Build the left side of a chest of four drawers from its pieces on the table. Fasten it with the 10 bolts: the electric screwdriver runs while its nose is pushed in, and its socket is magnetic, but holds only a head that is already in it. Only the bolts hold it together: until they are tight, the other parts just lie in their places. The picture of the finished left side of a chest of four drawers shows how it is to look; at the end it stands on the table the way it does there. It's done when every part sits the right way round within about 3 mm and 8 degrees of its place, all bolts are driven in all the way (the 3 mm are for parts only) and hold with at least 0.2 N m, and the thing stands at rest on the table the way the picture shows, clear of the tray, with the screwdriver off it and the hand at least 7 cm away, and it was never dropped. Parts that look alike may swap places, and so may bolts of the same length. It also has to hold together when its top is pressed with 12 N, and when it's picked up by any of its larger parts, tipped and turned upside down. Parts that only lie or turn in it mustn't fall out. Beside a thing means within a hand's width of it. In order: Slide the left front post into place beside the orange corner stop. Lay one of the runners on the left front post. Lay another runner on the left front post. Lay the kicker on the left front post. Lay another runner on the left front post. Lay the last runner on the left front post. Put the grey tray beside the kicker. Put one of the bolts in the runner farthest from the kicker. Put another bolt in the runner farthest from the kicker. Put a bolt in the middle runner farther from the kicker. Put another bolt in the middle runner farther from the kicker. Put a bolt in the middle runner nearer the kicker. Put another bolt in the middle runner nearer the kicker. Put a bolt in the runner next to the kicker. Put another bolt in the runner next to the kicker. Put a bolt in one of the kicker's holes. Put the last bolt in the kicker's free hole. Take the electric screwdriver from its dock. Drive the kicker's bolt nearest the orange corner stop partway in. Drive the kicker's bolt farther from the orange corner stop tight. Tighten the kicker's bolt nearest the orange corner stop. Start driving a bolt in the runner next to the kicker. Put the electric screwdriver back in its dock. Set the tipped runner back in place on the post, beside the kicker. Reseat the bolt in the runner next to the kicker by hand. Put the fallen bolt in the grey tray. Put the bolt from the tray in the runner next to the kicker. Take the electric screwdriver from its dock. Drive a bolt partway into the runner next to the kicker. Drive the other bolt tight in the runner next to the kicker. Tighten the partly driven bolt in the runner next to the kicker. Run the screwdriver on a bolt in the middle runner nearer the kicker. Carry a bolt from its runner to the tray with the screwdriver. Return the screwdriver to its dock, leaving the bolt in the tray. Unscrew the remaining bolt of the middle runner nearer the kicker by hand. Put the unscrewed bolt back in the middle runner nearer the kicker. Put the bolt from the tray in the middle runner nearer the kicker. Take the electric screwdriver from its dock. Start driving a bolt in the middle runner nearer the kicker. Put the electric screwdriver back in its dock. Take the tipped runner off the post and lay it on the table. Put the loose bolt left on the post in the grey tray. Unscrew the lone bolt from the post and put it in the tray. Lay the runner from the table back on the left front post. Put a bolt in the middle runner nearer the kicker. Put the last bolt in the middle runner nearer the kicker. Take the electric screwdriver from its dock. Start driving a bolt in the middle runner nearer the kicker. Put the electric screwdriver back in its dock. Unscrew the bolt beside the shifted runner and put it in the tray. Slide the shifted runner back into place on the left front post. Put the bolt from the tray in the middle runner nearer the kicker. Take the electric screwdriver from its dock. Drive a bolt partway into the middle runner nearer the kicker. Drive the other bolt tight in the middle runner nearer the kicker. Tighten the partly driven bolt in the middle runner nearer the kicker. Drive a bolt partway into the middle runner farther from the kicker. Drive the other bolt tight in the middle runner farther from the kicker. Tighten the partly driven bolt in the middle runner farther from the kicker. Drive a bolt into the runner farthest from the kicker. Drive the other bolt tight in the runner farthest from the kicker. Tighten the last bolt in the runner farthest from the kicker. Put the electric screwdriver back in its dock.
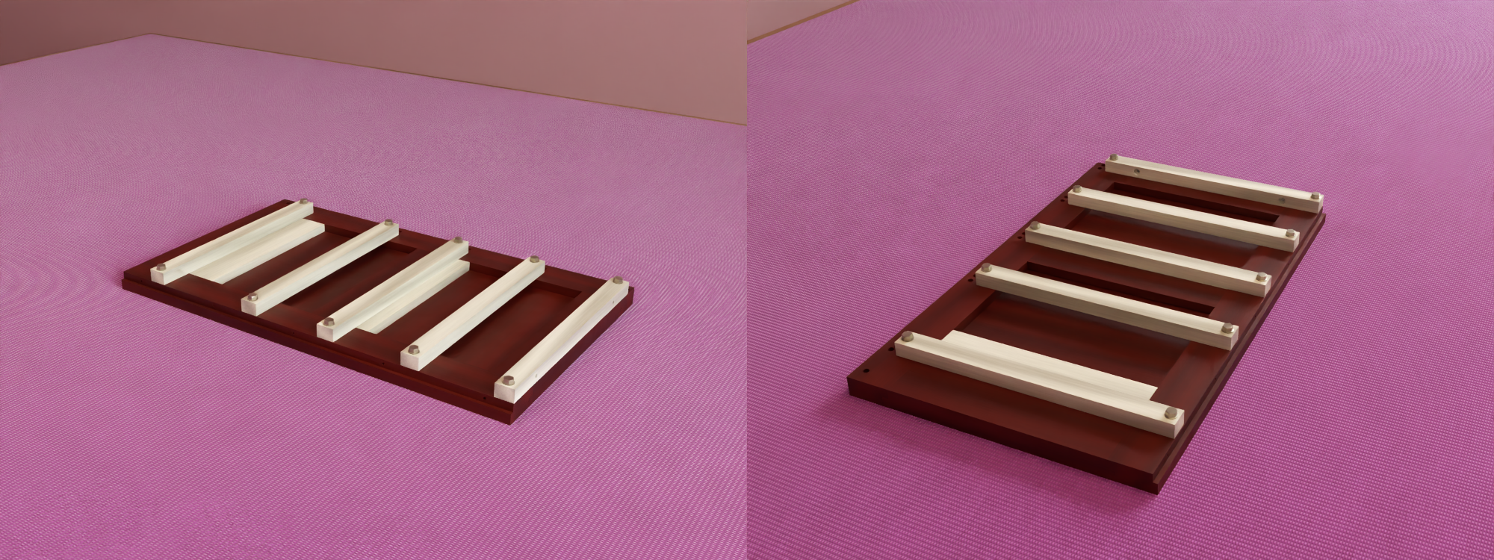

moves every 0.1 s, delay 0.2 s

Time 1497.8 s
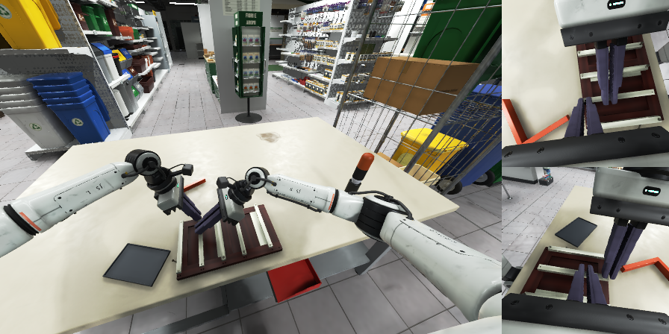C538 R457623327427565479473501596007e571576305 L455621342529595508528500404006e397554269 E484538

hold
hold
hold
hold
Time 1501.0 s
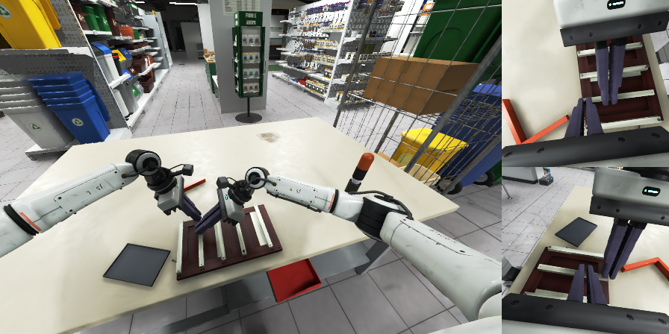C538 R457623327427565479473501596007e571576305 L455621341529595508528500404006e397554269 E484538

hold
hold
hold
hold
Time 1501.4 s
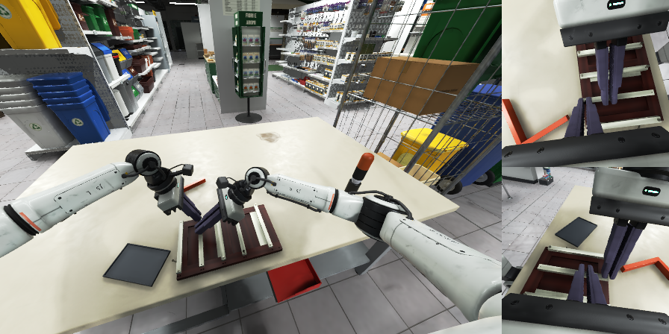C538 R457623327427565479473501596007e571576305 L455621341529595508528499404006e397554269 E484538

L499500500
hold
hold
hold
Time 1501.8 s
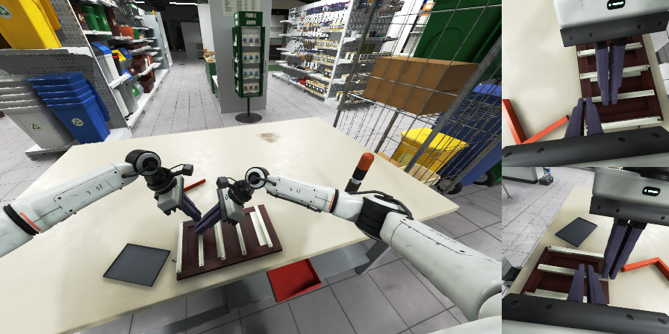C538 R457623327427565479473501596007e571576305 L455621341529595508528500404006e397554269 E484538

hold
hold
hold
hold
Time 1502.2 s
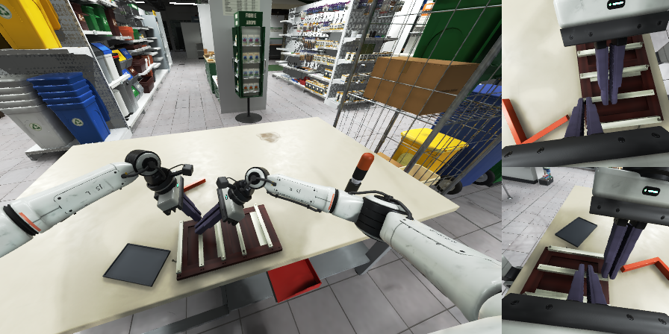C538 R457623327427565479473501596007e571576305 L455621341529595508528499404006e397554269 E484538

hold
hold
hold
hold
